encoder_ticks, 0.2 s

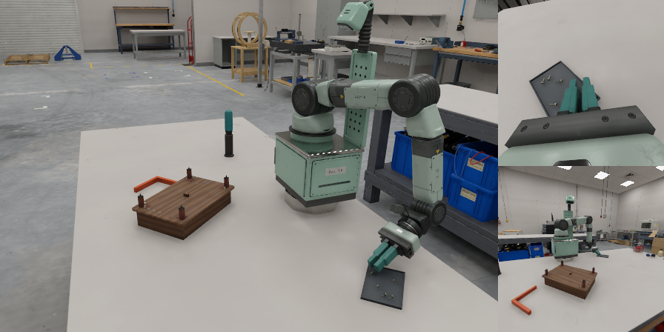R joints -104 73 6 99 -83 69 -8, 46 429 31, 86 19 -47, 22 -98 0, 11. Camera 673 1123 659, -33 -87 -37, -94 35 1
860,2882,2117,3176,1100,2829,1957,11

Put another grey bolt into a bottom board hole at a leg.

858,2889,2115,3174,1093,2826,1962,11
